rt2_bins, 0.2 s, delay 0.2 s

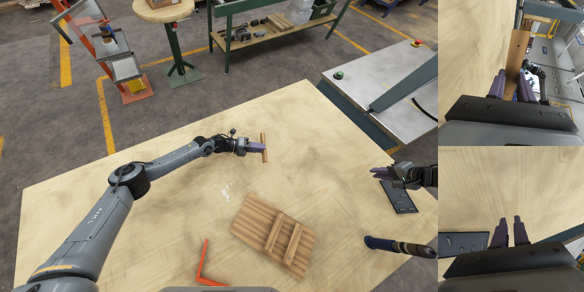R 398 -694 81, 35 4 -93, 81 49 33, 17. L 514 -198 88, -4 -99 -13, 0 -13 99, 28. Base. Head 0 64. Camera 222 0 711, 44 0 -90, 0 -100 0

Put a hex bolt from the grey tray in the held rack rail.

0 122 89 120 106 141 104 210 128 128 128 128 128 128 254 128 128 128 128 128
